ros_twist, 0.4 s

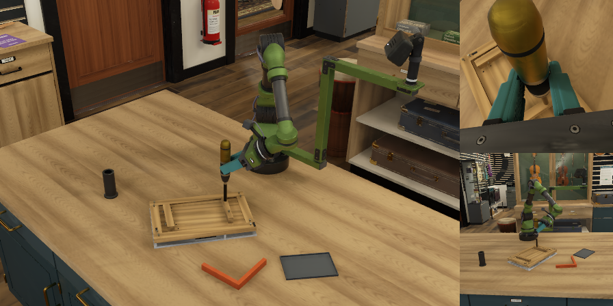R 331 127 183, 41 -71 -57, -86 -51 1, 31. Camera 1329 1145 1051, -61 -61 -50, -71 70 0

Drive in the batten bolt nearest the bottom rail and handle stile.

twist: {linear: {x: -0.002, y: -0.001, z: 0.014}, angular: {x: 0.01, y: 0.00, z: 0.09}}
gripper: {position: 0.000}
